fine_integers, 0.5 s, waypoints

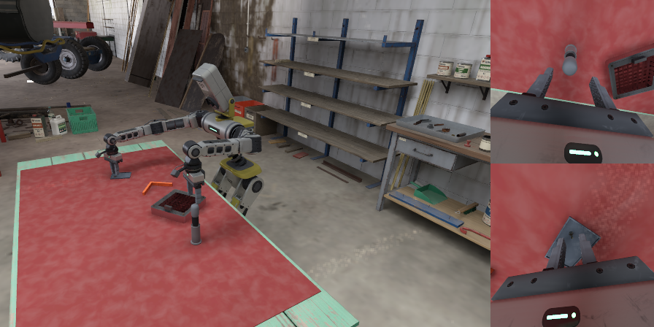R 582 -371 36, 0 0 -100, 35 -94 -1, 26. L 494 451 225, 0 0 -100, -10 -99 0, 70. Base. Camera 1048 1488 894, -57 -72 -40, -79 61 3
58190,-37134,3640,-30875,-5519,10,2625,49370,45100,22514,31359,-1570,-36,7017,0,0,0

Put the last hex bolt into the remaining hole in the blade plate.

57984,-37094,1372,-30953,-5048,5,1625,49346,45111,22530,31359,-1570,-37,7017,4,-3,-3
